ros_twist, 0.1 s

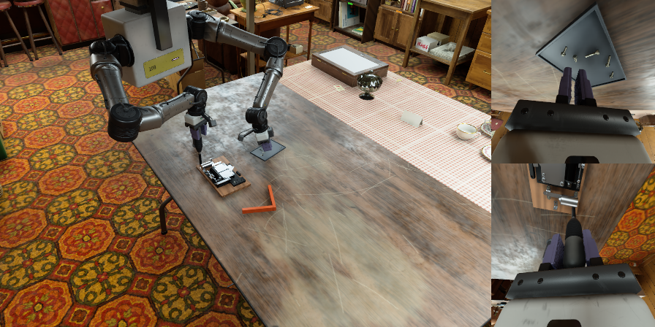R 348 -66 195, 0 0 -100, 10 -99 0, 32. L 485 215 39, 23 18 -96, -63 77 0, 10. Base. Camera 1413 -909 1083, -54 57 -62, 74 68 -2

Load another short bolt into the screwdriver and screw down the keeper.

right_twist: {linear: {x: 0.000, y: 0.000, z: 0.000}, angular: {x: 0.00, y: 0.00, z: 0.00}}
right_gripper: {position: 0.000}
left_twist: {linear: {x: 0.000, y: 0.000, z: 0.000}, angular: {x: 0.00, y: 0.00, z: 0.00}}
left_gripper: {position: 0.010}
cmd_vel: {linear: {x: 0.000, y: 0.000}, angular: {z: 0.00}}
